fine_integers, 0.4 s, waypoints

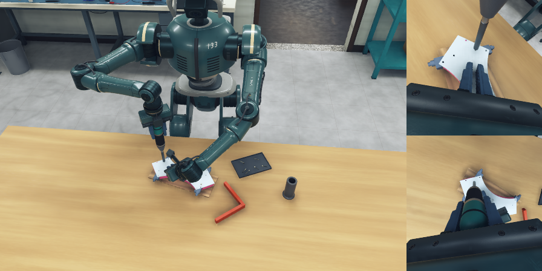R 405 -123 206, -1 0 -100, -48 88 0, 36. L 442 -83 48, -56 -53 -63, -69 72 0, 8. Base. Camera 1281 193 1123, -69 -11 -72, -12 99 -4
40469,-12263,20558,7726,-30399,-44,3632,44157,-8258,4769,8511,-21273,4053,837,0,0,0

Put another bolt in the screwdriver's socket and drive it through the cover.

40555,-12275,20057,7721,-30362,-61,2637,44108,-8154,4271,8569,-21332,3971,919,0,17,1
